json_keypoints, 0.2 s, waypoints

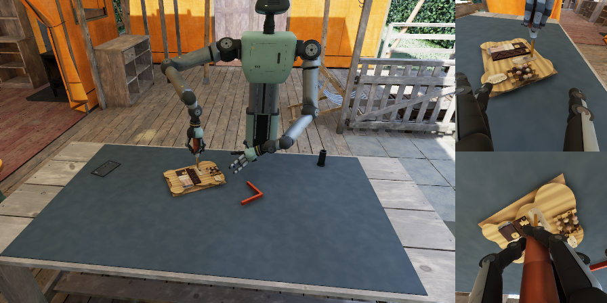R 421 -389 139, 15 -3 -99, -7 100 -5, 27, tips 0 -14 143, 23 -4 145, 0 31 146, -23 -1 145. L 419 -177 89, 0 -91 -42, -100 0 0, 126, tips 0 76 145, 23 -102 130, 0 -74 147, -23 -102 129. Base. Camera 1815 -81 987, -85 -8 -52, -9 100 0
{"right": {"points": [403.3, -384.9, 257.6, 423.0, -412.6, 140.1, 419.5, -365.6, 137.9], "thumb": [0.0, -13.8, 143.3], "index": [23.0, -4.4, 145.2], "middle": [0.0, 31.1, 146.1], "ring": [-23.0, -0.8, 145.2]}, "left": {"points": [419.2, -68.0, 138.9, 346.2, -177.0, 88.7, 492.3, -177.0, 88.7], "thumb": [0.0, 76.2, 145.3], "index": [23.0, -101.8, 129.9], "middle": [0.0, -73.9, 146.8], "ring": [-23.0, -102.5, 129.0]}, "base": [0.0, 0.0, 0.000]}

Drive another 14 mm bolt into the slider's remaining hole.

{"right": {"points": [402.2, -385.3, 252.6, 421.1, -405.8, 134.8, 418.7, -374.0, 133.2], "thumb": [0.0, 6.3, 133.2], "index": [23.0, -4.9, 145.0], "middle": [0.0, -2.4, 133.9], "ring": [-23.0, -3.0, 144.4]}, "left": {"points": [419.7, -68.2, 138.6, 346.7, -177.2, 88.4, 492.8, -177.2, 88.4], "thumb": [0.0, 76.1, 145.4], "index": [23.0, -103.3, 128.3], "middle": [0.0, -73.8, 146.8]}, "base": [0.1, -0.1, 0.000]}
